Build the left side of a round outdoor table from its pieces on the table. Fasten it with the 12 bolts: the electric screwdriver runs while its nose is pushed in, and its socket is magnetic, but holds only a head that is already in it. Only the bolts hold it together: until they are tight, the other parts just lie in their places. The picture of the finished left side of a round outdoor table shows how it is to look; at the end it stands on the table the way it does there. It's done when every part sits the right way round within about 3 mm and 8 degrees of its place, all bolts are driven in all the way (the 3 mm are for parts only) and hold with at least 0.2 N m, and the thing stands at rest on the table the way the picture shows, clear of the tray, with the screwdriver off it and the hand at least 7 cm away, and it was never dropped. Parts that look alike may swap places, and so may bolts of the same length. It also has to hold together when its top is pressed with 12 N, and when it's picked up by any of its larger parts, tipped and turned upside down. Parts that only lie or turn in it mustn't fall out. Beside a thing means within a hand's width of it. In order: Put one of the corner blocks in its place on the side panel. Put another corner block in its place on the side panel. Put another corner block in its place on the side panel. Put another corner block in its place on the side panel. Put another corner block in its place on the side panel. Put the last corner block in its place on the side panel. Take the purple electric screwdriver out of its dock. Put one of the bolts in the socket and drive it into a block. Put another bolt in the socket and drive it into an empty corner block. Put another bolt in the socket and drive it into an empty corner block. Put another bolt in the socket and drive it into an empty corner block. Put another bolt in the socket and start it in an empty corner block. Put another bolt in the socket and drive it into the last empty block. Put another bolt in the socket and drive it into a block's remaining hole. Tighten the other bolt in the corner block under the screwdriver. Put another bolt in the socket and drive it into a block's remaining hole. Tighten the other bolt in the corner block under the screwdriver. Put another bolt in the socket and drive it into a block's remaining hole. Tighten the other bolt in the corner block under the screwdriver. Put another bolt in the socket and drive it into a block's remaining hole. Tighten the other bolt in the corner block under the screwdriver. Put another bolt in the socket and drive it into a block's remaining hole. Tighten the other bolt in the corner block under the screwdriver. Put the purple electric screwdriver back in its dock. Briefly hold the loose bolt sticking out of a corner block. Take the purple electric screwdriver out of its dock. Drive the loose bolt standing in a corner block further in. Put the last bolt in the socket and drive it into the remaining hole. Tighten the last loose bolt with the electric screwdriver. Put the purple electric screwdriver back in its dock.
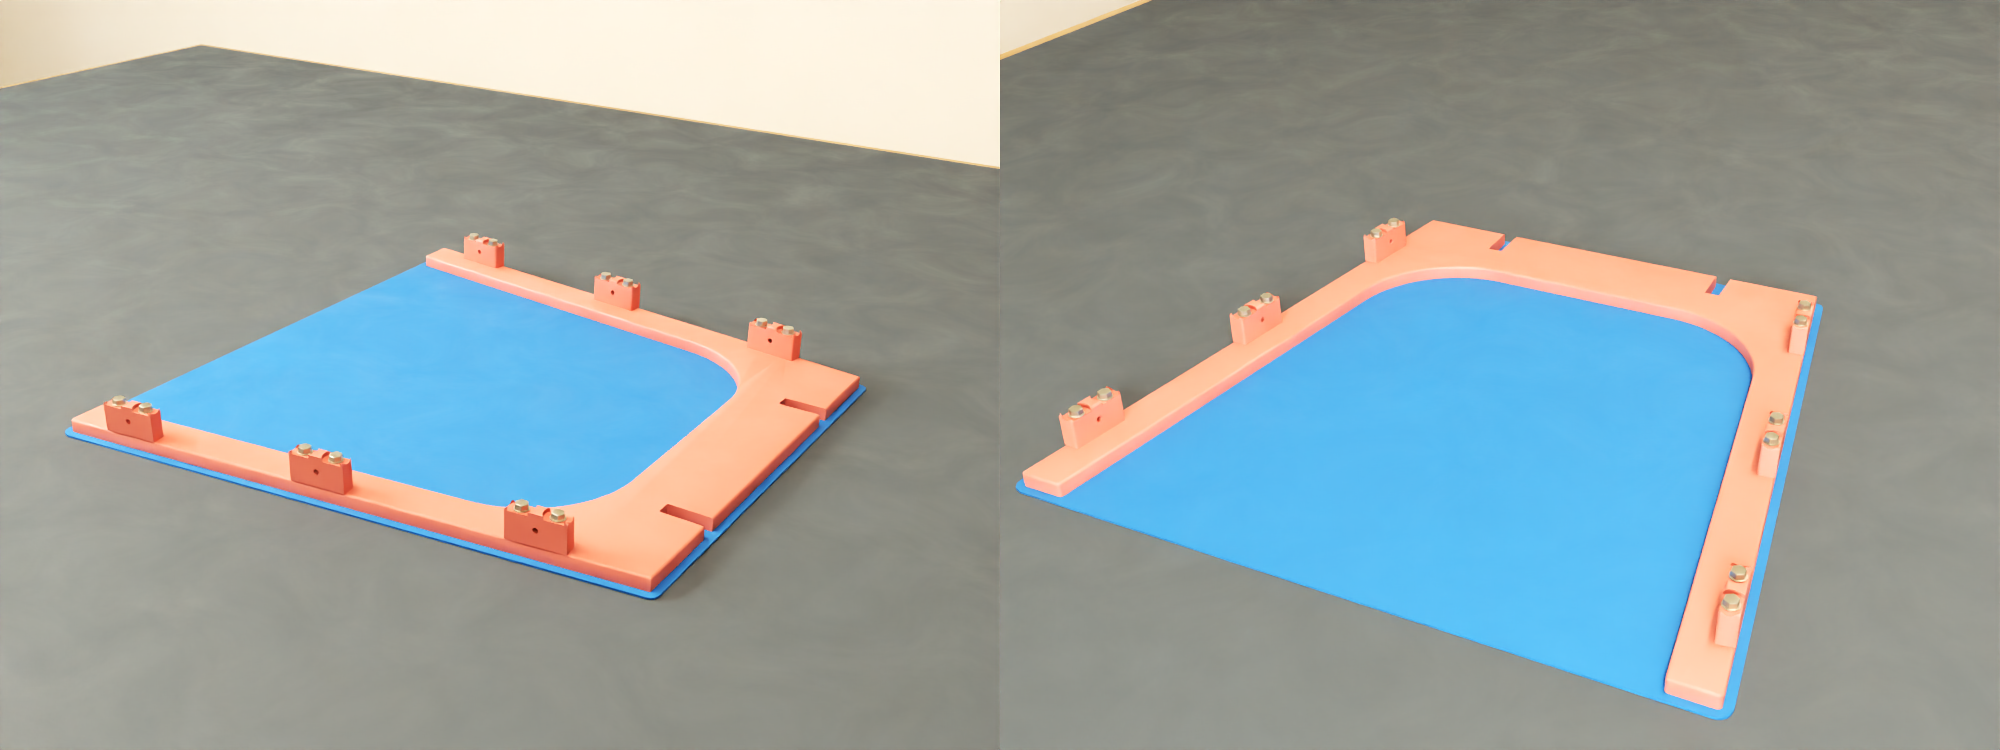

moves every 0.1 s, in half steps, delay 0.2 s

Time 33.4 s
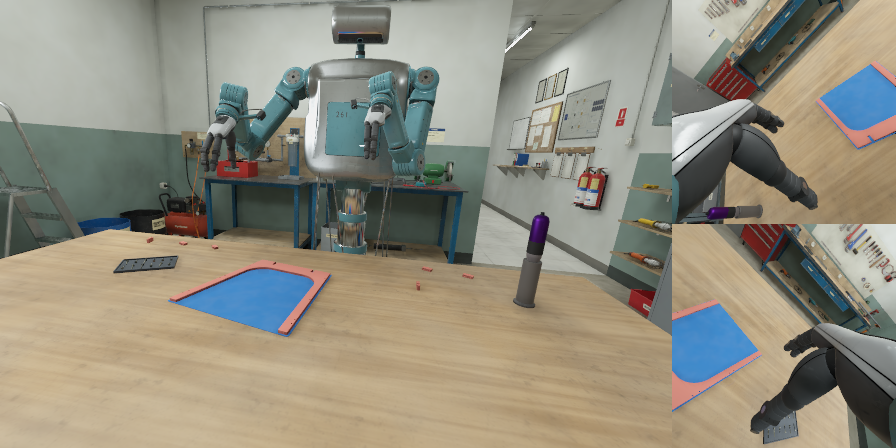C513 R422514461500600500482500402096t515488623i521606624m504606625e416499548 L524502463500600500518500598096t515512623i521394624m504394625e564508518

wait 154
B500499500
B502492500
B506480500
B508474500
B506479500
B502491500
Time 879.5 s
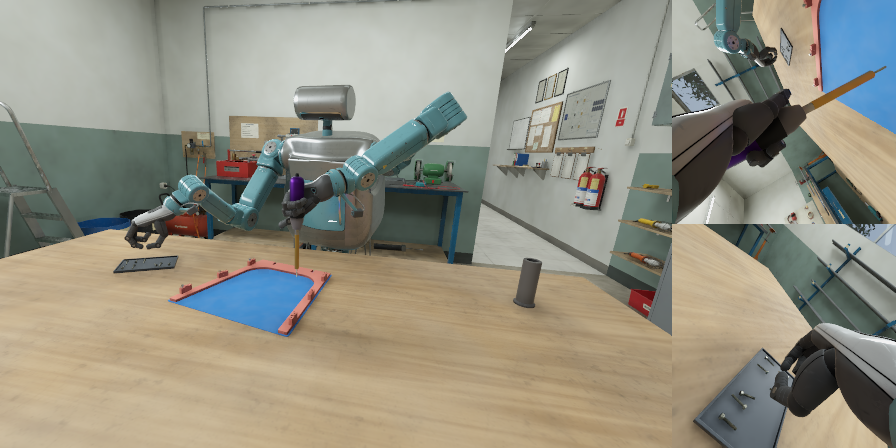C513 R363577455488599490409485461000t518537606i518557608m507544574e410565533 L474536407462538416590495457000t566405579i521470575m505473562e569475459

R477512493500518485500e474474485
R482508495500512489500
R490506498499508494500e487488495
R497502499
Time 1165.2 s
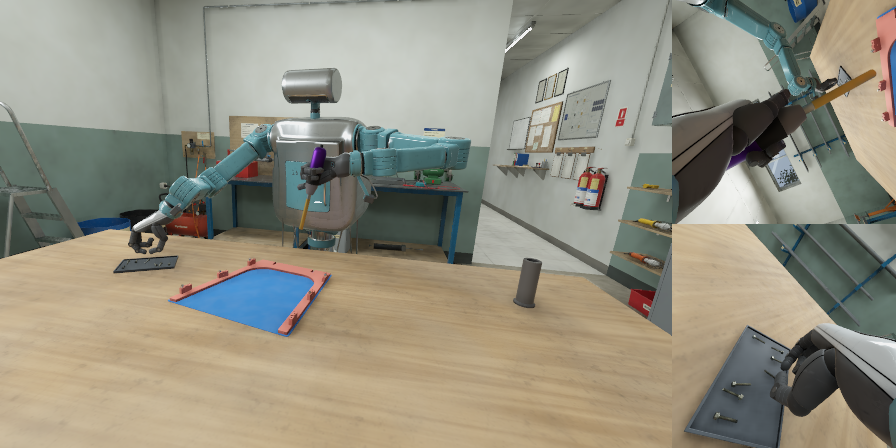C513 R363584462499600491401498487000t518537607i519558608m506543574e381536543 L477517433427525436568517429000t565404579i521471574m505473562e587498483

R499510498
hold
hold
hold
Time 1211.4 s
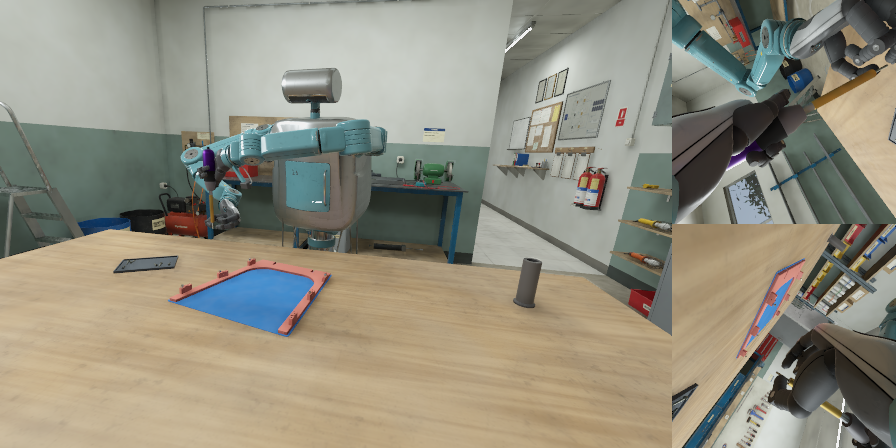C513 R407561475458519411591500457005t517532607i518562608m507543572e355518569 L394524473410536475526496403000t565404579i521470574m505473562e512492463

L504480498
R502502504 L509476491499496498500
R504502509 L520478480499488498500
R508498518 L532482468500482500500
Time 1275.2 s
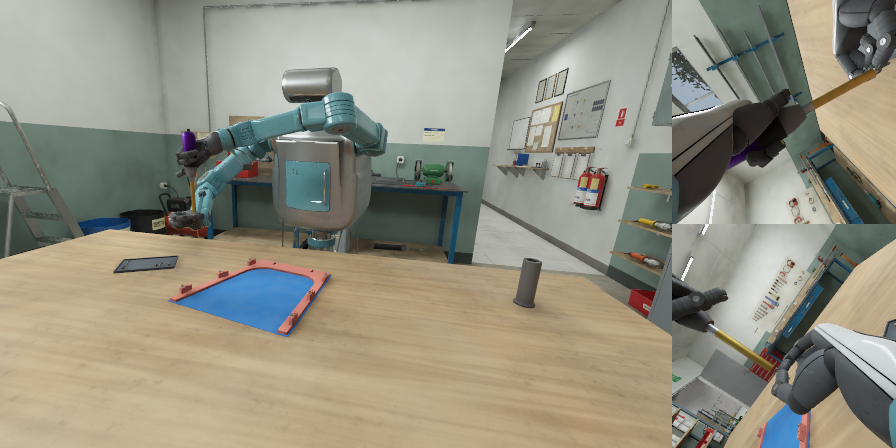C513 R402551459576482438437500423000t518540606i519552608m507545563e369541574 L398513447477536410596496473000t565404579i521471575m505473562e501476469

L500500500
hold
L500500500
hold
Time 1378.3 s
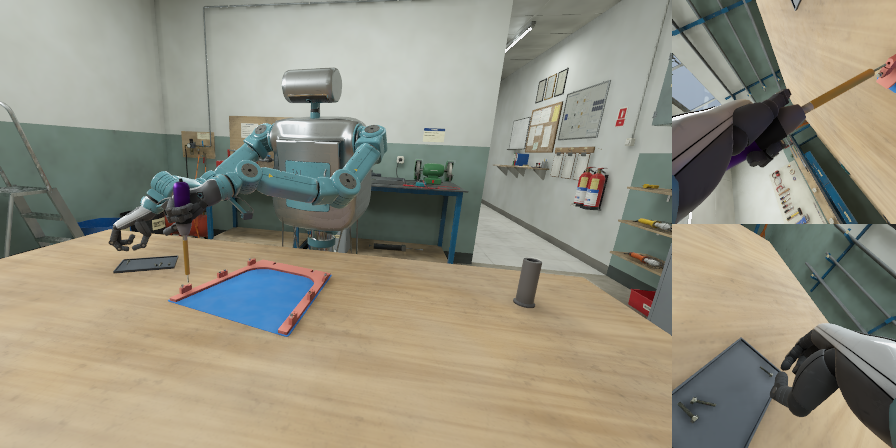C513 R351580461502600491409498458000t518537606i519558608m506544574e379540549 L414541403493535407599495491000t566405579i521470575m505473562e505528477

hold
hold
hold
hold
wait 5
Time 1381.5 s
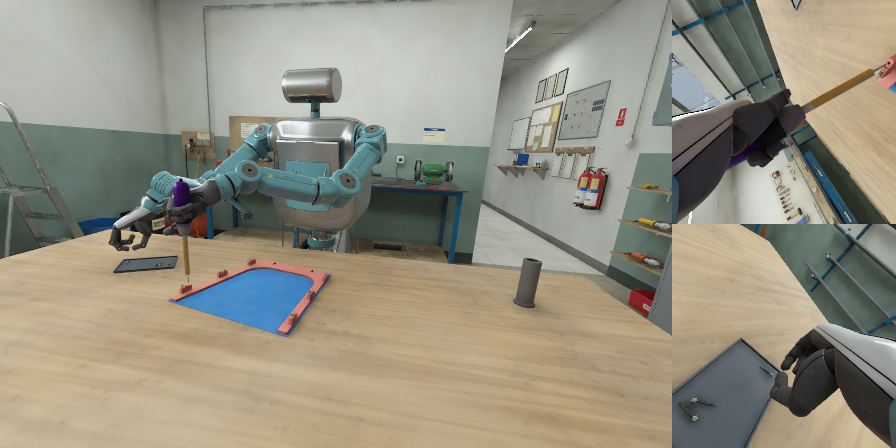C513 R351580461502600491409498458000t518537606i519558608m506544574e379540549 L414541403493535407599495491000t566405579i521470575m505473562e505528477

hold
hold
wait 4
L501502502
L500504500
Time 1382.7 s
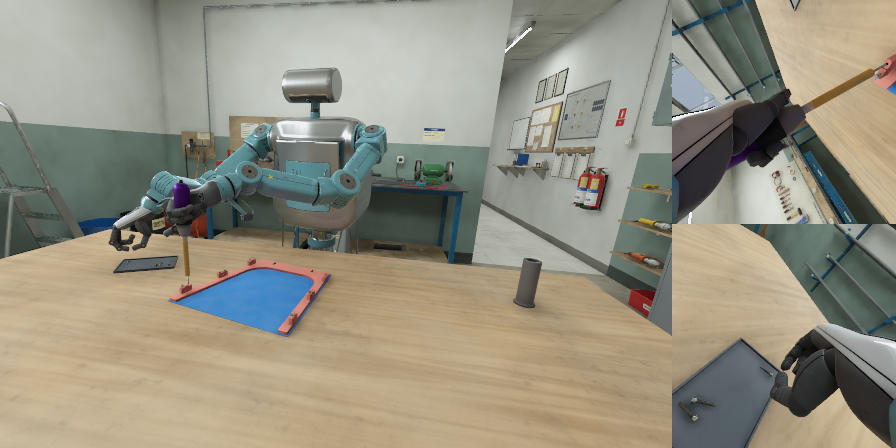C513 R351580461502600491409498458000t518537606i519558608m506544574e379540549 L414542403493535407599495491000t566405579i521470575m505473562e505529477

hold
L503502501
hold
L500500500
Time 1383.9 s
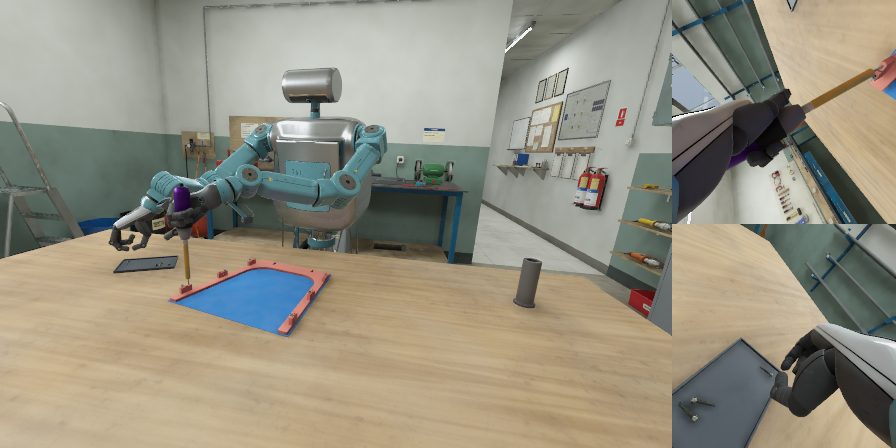C513 R351580461502600491409498458000t518537606i519558608m506544574e379540549 L414544403493535407599495491000t566405579i521470575m505473562e505530477

L502504499
L502504499
hold
L501502502
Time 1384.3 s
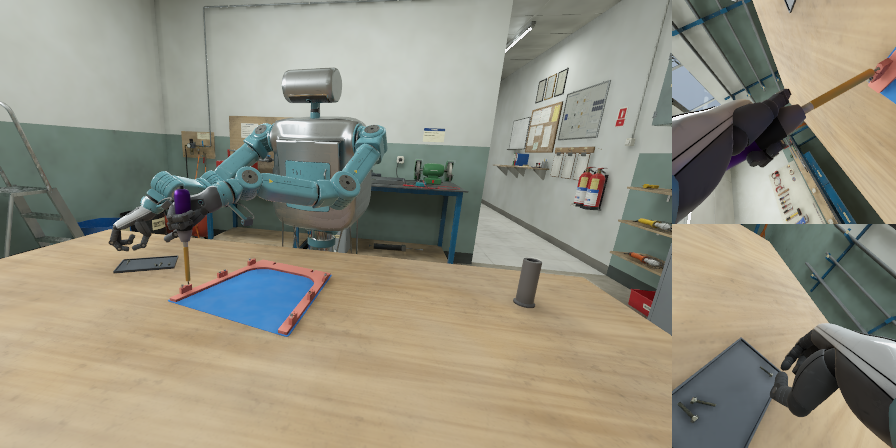C513 R351580461502600491409498458000t518537606i519558608m506544574e379540549 L414545403493535407599496491000t566405579i521470575m505473562e505530478

L501502502
L502502499
hold
L500502500
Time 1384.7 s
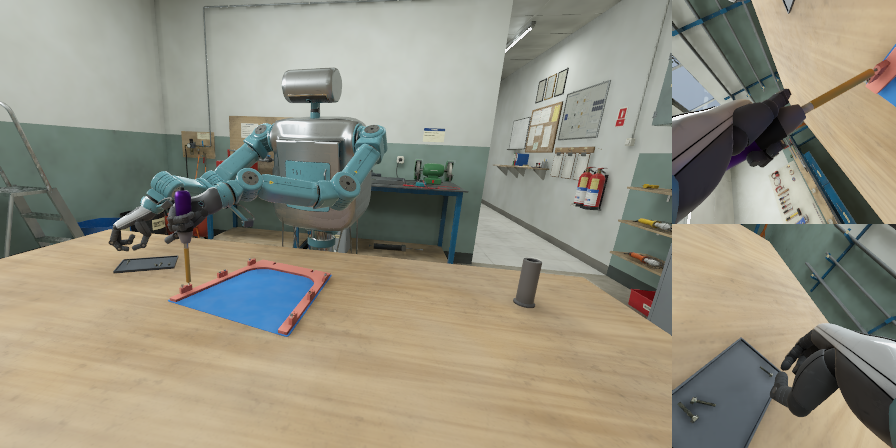C513 R351580461502600491409498458000t518537606i519558608m506544574e379540549 L414546403493535407599496491000t566405579i521470575m505473562e505530478

L500504500
L500498500
hold
hold
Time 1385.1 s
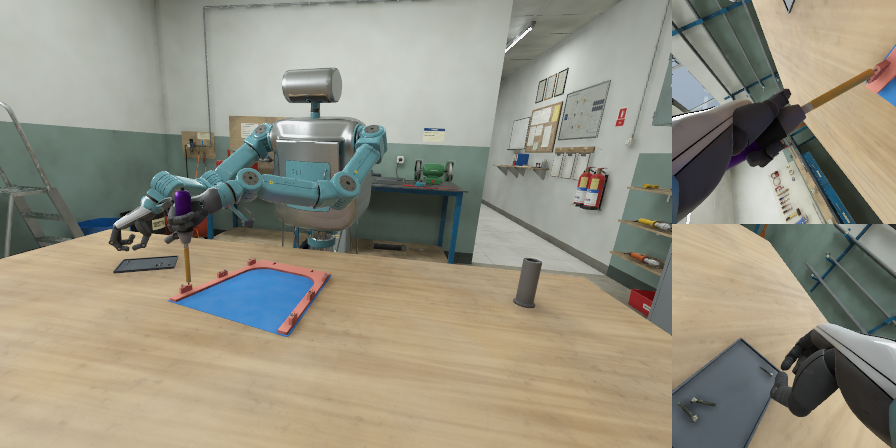C513 R351580461502600491409498458000t518537606i519558608m506544574e379540549 L414546403493536407599496491000t566404579i521470575m505473562e505530478

hold
hold
hold
hold
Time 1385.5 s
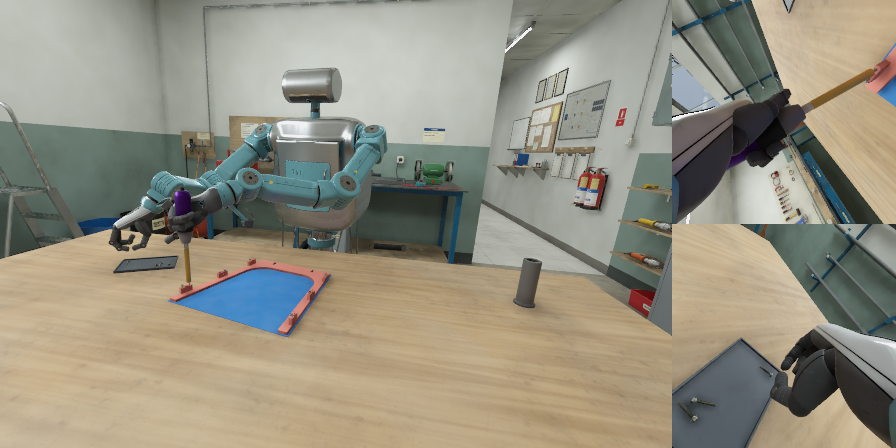C513 R351580461502600491409498458000t518537606i519558608m506544574e379540549 L414546403493535407599495491000t566405579i521470575m505473562e505530478

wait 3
L500500500
L500506500
L500510500
L502514499
hold
hold
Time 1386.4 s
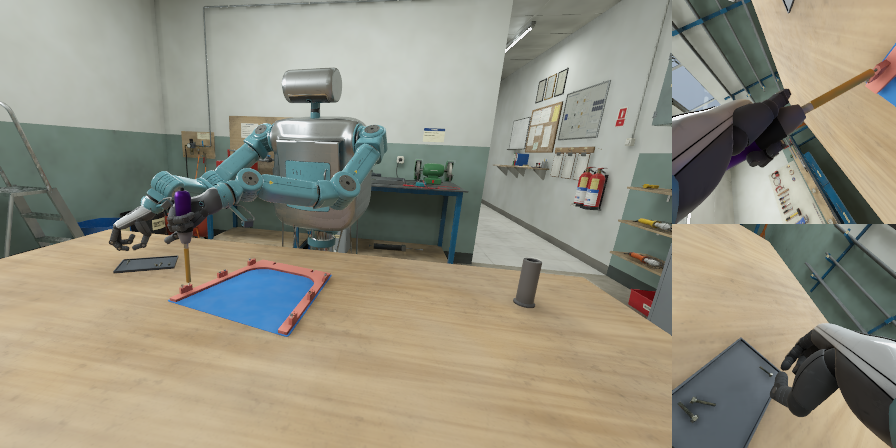C513 R351580461502600491409498458000t518537606i519558608m506544574e379540549 L414546403493535407599496490000t566404579i521470575m505473562e505530478

L501512497
L502512499
hold
L505512498
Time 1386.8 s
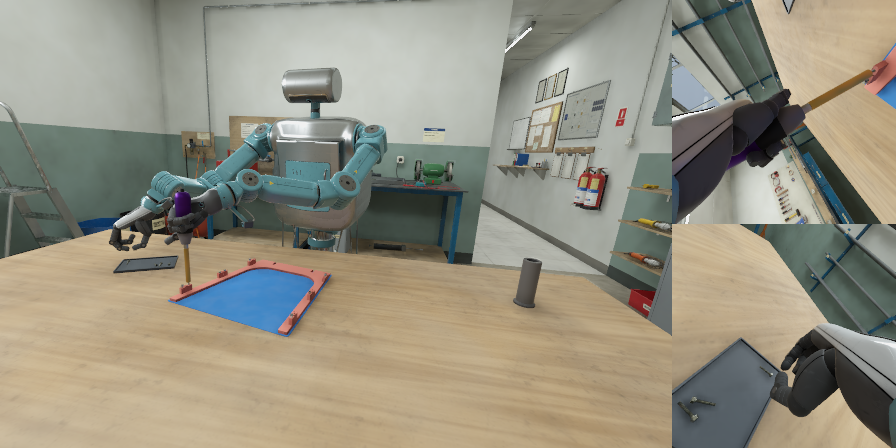C513 R351580461502600491409498458000t518537606i519558608m506544574e379540549 L414547403492536407599496490000t566404579i521470575m505473562e505530478

hold
L503514497
hold
L501512497
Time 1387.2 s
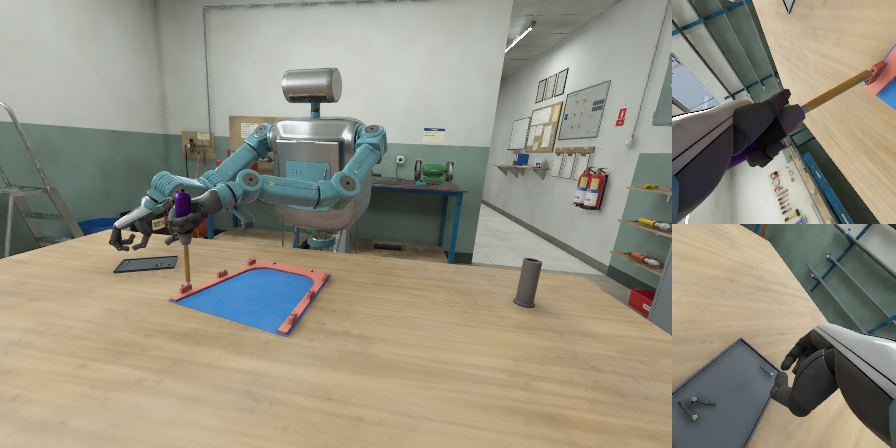C513 R351580461502600491409498458000t518537606i519558608m506544574e379540549 L414547403492536407599496490000t566404579i521470575m505473562e505530478

hold
L502514499
L502514499
L500514500
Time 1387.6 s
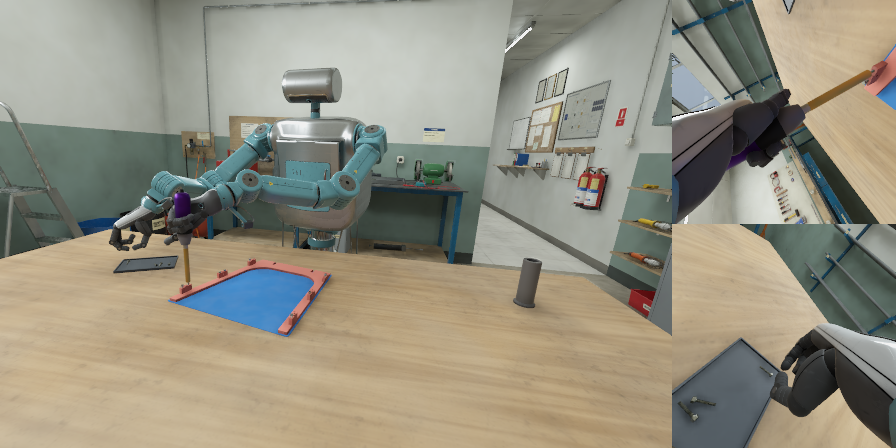C513 R351580461502600491409498458000t518537606i519558608m506544574e379540549 L414547403492537407599496490000t566404579i521470575m505473562e504530478

hold
L504514500
hold
hold
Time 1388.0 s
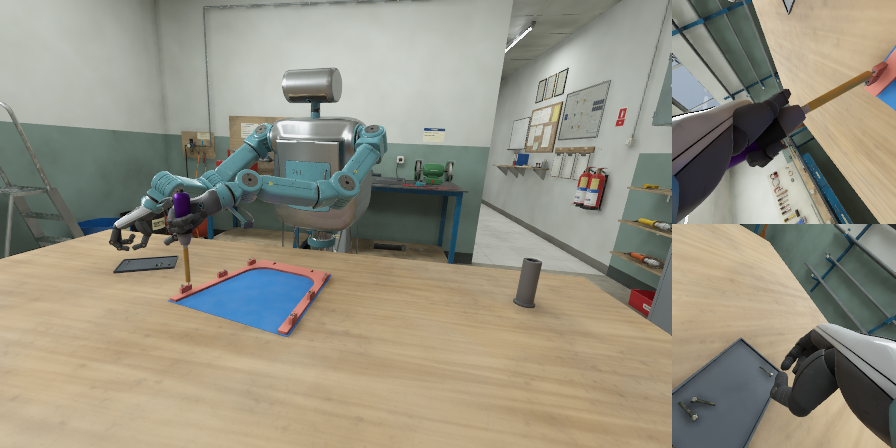C513 R352580461502600491409498458000t518537606i519558608m506544574e379540549 L414547403492536407599496490000t566404579i521470575m505473562e504530478

L505514498
hold
L505514498
L505516496
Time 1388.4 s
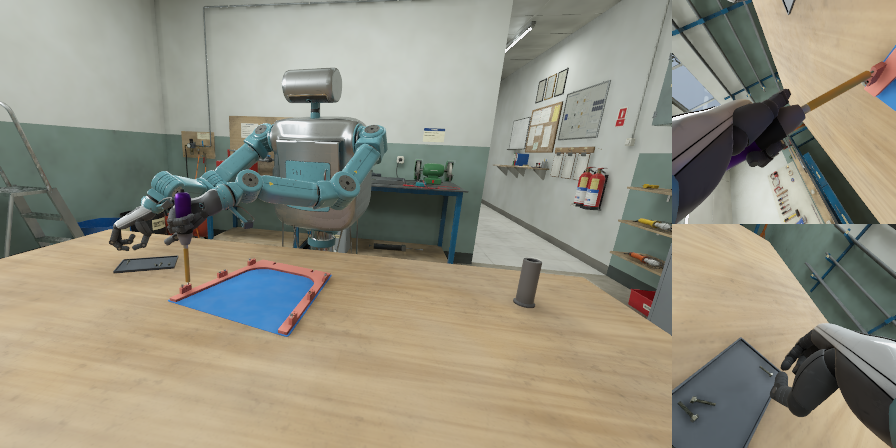C513 R351580461502600491409498458000t518537606i519558608m506544574e379540549 L414547403492536407599496490000t566404579i521470575m505473562e505530478

hold
hold
hold
hold
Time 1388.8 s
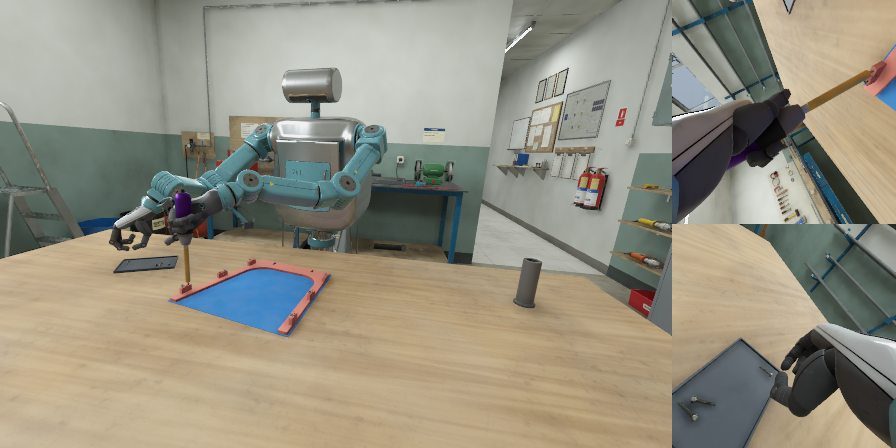C513 R351580461502600491409498458000t518537606i519558608m506544574e379540549 L414547403492537407599497490000t565404579i521470575m505473562e505530478

hold
Le498514510
hold
hold
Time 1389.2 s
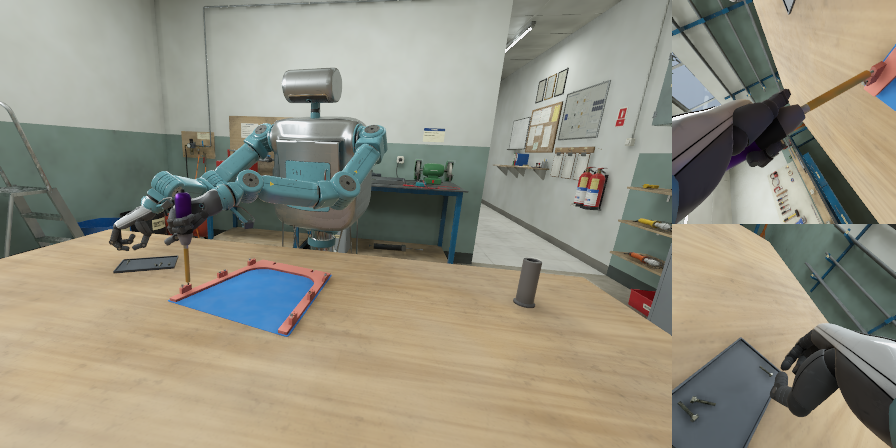C513 R351580461502600491409498458000t518537606i519558608m506544574e379540549 L414547403492537407599497490000t566404579i521470575m505473562e505531478

hold
hold
hold
hold
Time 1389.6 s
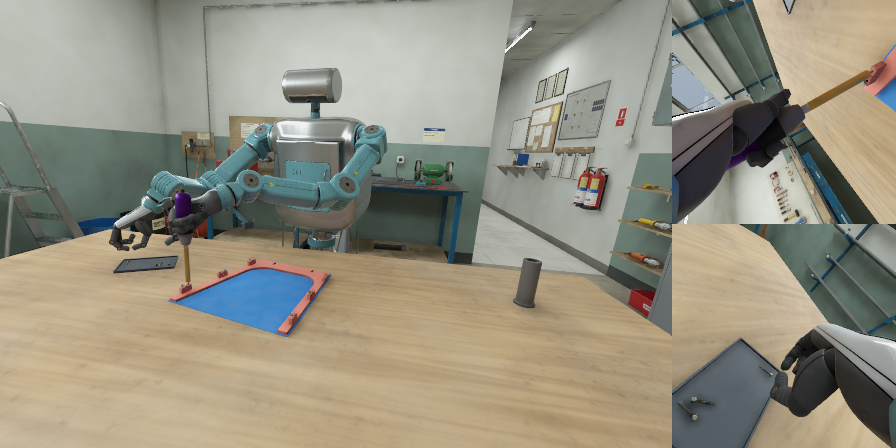C513 R351580461502600491409498458000t518537606i519558608m506544574e379540549 L414547403492537407599497490000t566404579i521470575m505473562e504531479

hold
hold
hold
hold
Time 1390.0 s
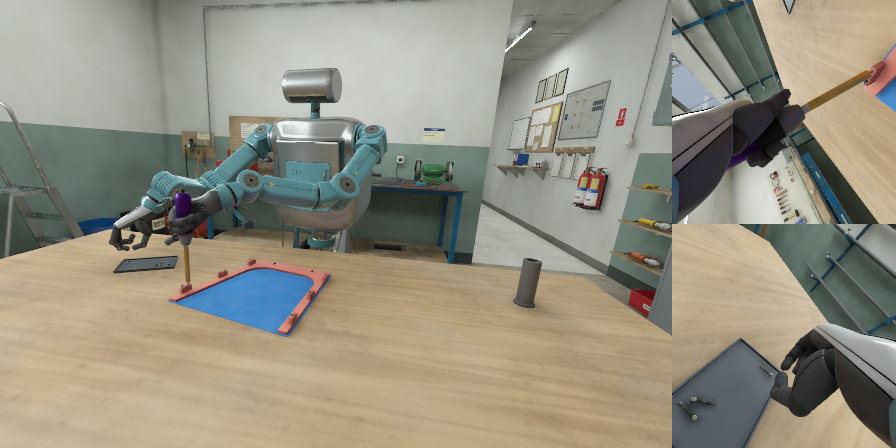C513 R351580461502600491409498458000t518537606i519558608m506544574e379540549 L414547403492537407599497490000t566404579i521470575m505473562e504531479

hold
hold
L505514498
L507514497
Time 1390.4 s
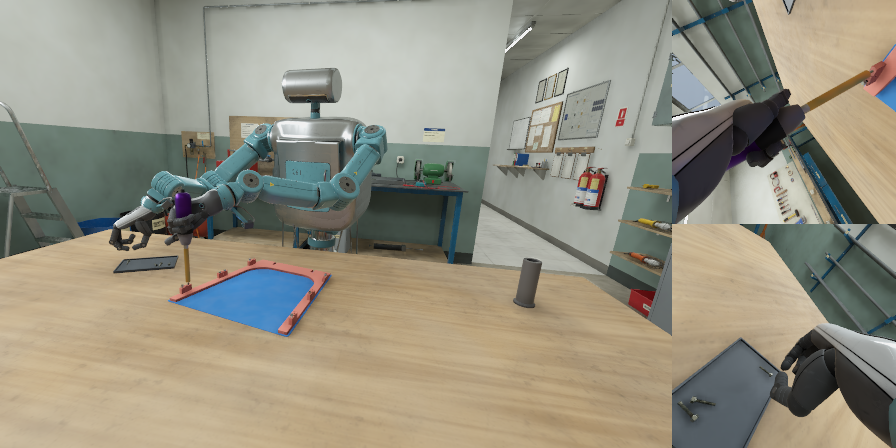C513 R351580461502600491409498458000t518537606i519558608m506544574e379540549 L414547403492537407599497490000t566404579i521470575m505473562e504531479

L507514495
L507514495
hold
L503516497
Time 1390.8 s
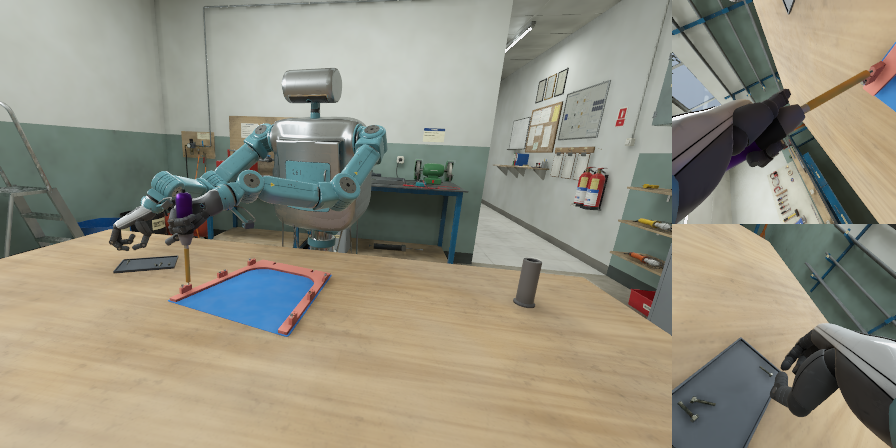C513 R351580461502600491409498458000t518537606i519558608m506544574e379540549 L415547403492537407599497490000t566404579i521470575m505473562e505531478

hold
L502514499
hold
L504514498
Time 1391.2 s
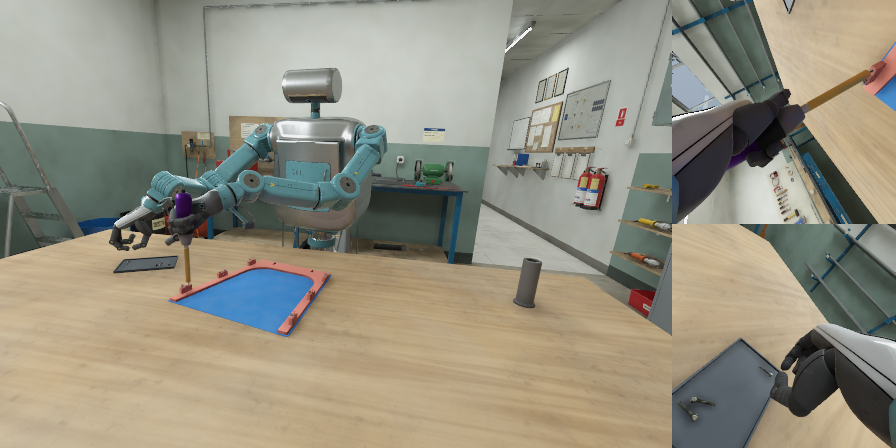C513 R351579461502600491409498458000t518537606i519558608m506544574e379540549 L415547403492537407599497490000t566404579i521470575m505473562e505531478

L505514498
hold
L505514498
L507514497
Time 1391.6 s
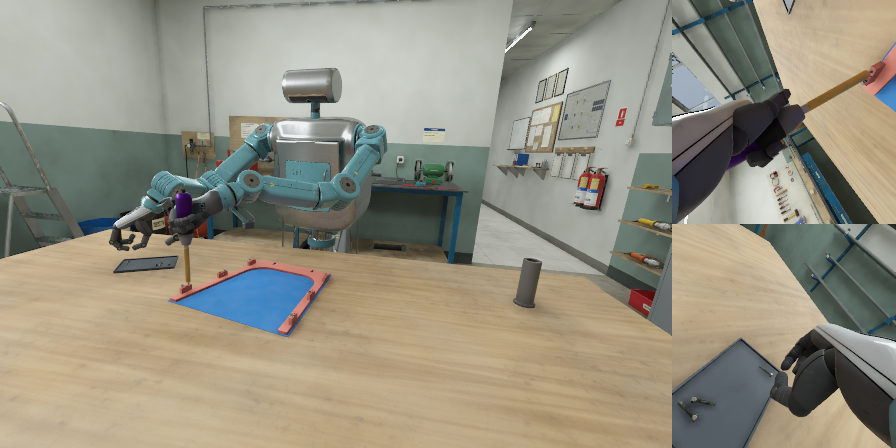C513 R351580461502600491409498458000t518537606i519558608m506544574e379540549 L415547403492537407599497490000t566404579i521470575m505473562e505531478

hold
L507514495
L504516494
hold
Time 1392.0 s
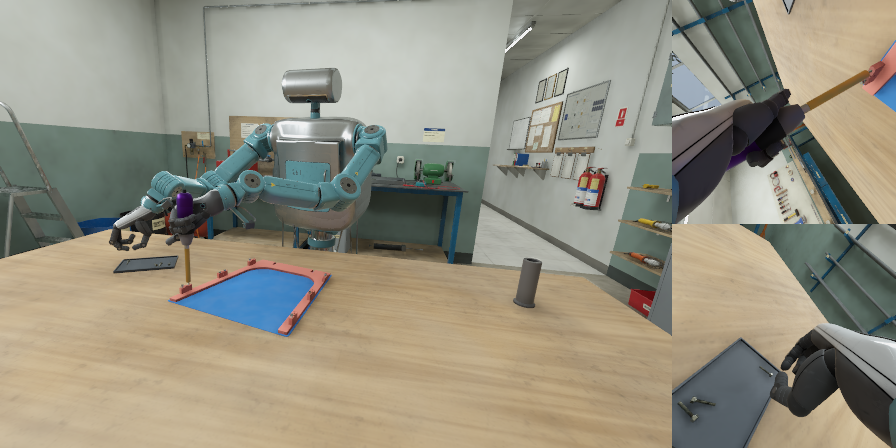C513 R351580461502600491409498458000t518537606i519558608m506544574e379540549 L415547403492537407599497490000t566404579i521470575m505473562e505532478

hold
L503516497
L503514497
L501514497
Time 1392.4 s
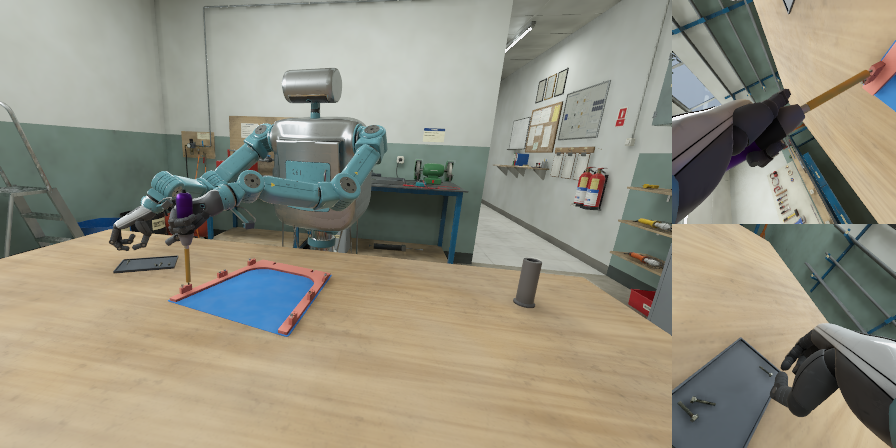C513 R351580461502600491409498458000t518537606i519558608m506544574e379540549 L415547402492537407599497490000t566404579i521470575m505473562e505531478

hold
hold
hold
hold
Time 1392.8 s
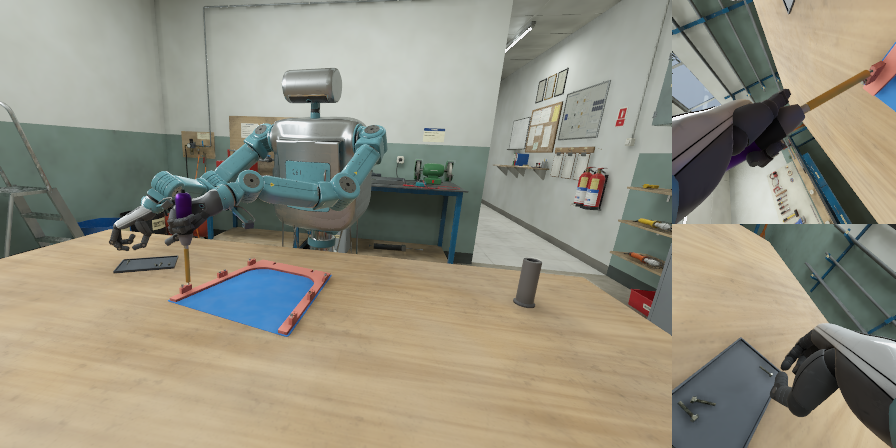C513 R351580461502600491409498458000t518537606i519558608m506544574e379540549 L415547402492537407599497490000t566404579i521470575m505473562e505531478

hold
hold
hold
L503514497
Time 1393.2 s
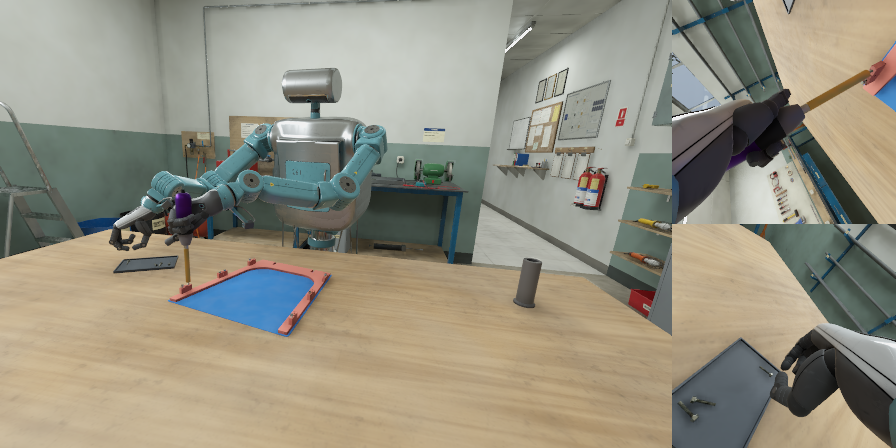C513 R351580461502600491409498458000t518537606i519558608m506544574e379540549 L415547402492537407599497490000t566404579i521470575m505473562e505531478

hold
L502512499
hold
hold
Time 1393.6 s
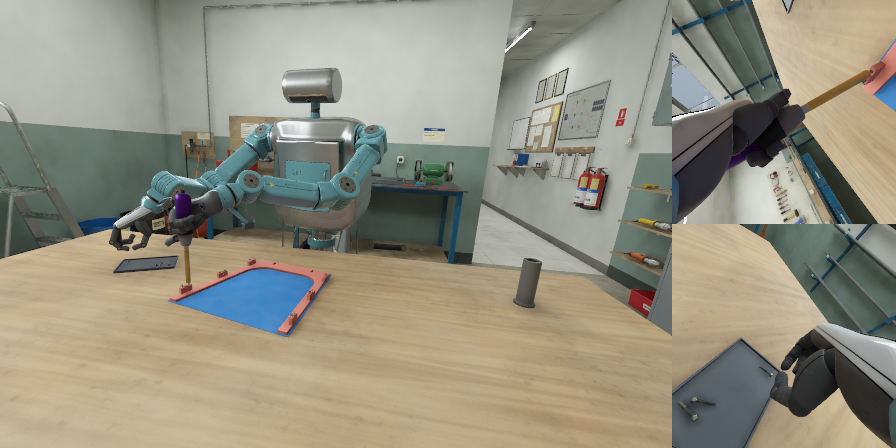C513 R351580461502600491409498458000t518537606i519558608m506544574e379540549 L415548402492537407599496490000t566404579i521470575m505473562e504531478

hold
hold
hold
hold
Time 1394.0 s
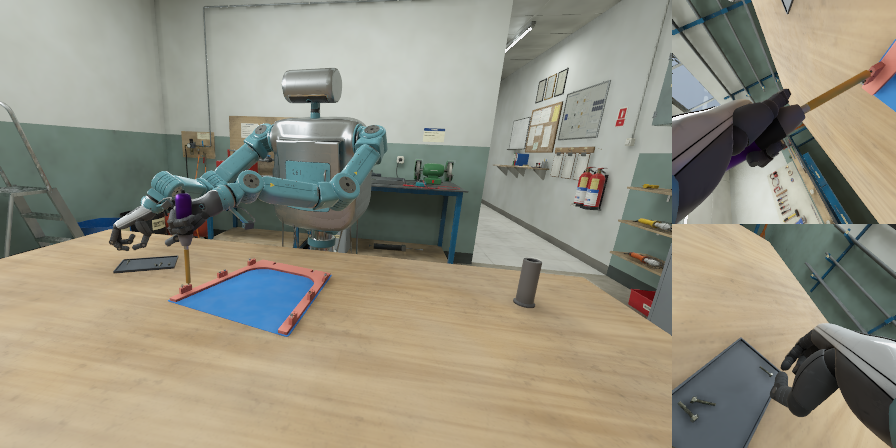C513 R351580461502600491409498458000t518537606i519558608m506544574e379540549 L415548402492537407599496490000t566404579i521470575m505473562e504531478

hold
hold
hold
hold
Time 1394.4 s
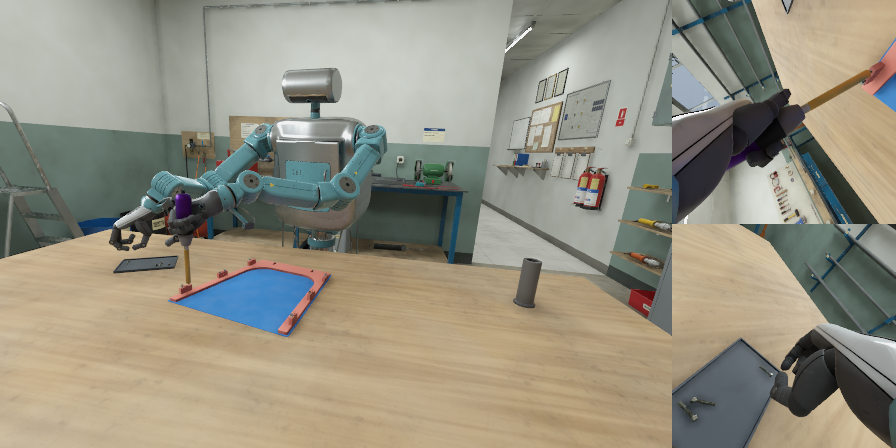C513 R351580461502600491409498458000t518537606i519558608m506544574e379540549 L415548402492537407599496490000t566404579i521470575m505473562e504531478

hold
hold
hold
hold
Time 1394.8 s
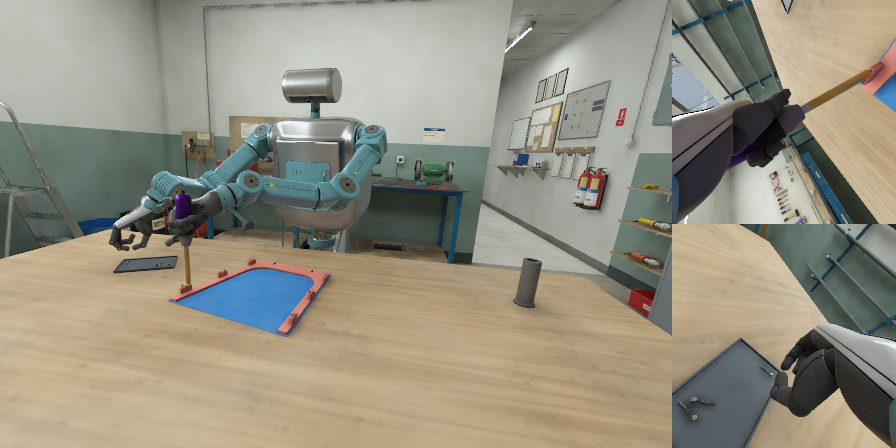C513 R351580461502600491409498458000t518537606i519558608m506544574e379540549 L415548402492536407599496490000t566404579i521470575m505473562e504531479

L502512499
L503512501
L504514500
hold
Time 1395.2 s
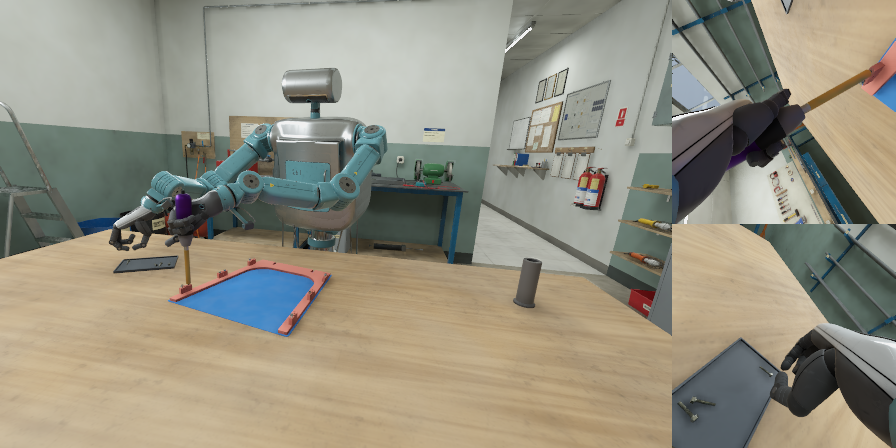C513 R351580461502600491409498458000t518537606i519558608m506544574e379540549 L415548403492536407599496490000t566404579i521470575m505473562e505531479

L505512498
L505512496
L505514496
L505514496
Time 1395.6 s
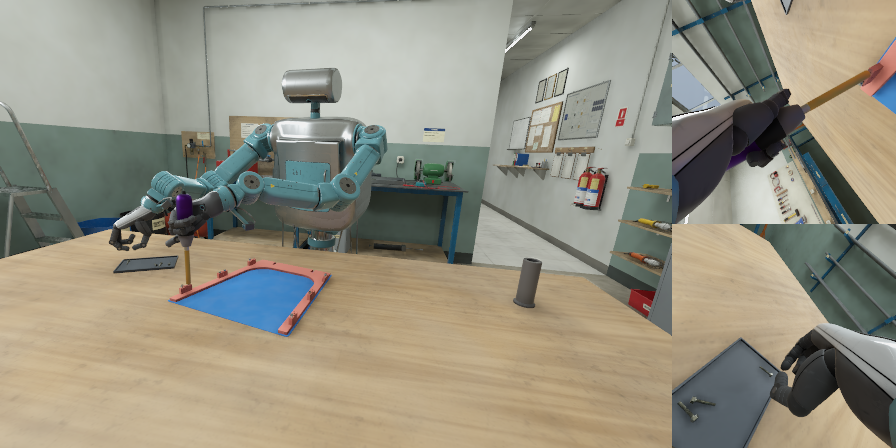C513 R351580461502600491409498458000t518537606i519558608m506544574e379540549 L415548403492536407599496490000t566404579i521470575m505473562e505532479

L503514497
L502514495
hold
L501514497
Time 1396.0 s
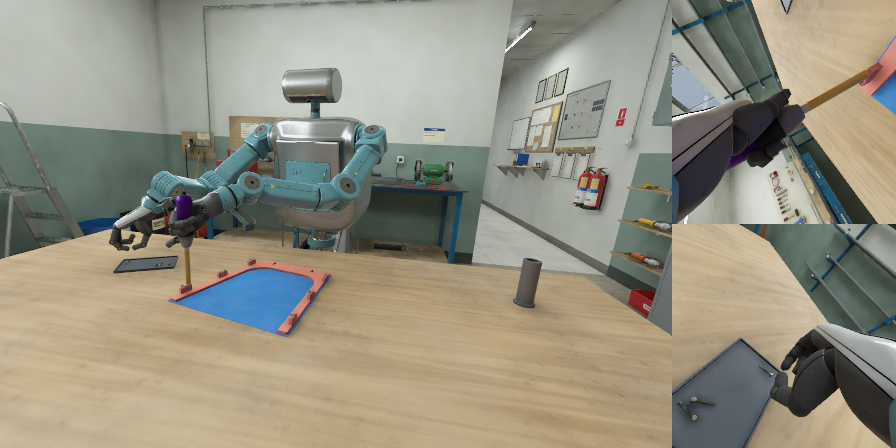C513 R351580461502600491409498458000t518537606i519558608m506544574e379540549 L415549402492537407599497490000t566404579i521470575m505473562e505531479

hold
L501512497
L501514497
L500514500
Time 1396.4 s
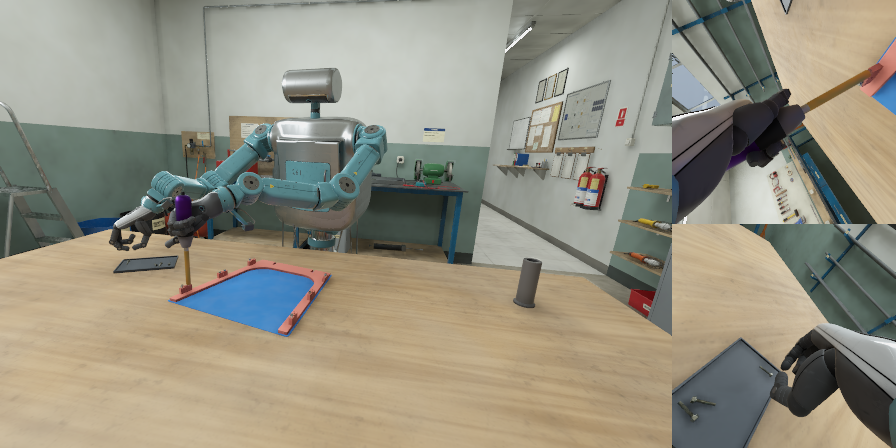C513 R351580461502600491409498458000t518537606i519558608m506544574e379540549 L415549402492537407599496490000t566404579i521470575m505473562e504531479

hold
hold
L503512501
hold
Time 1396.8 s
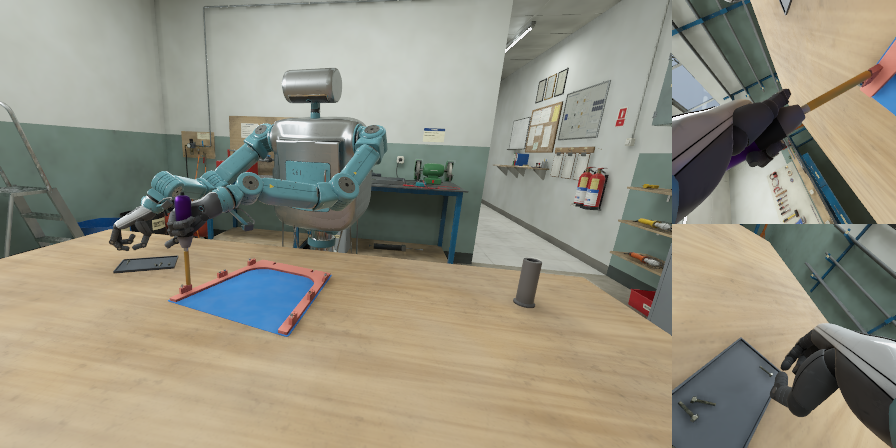C513 R352580461502600491409498458000t518537606i519558608m506544574e379540549 L414549402492537407599496490000t566404579i521470575m505473562e504531479

L504512498
L505514498
hold
L505514498
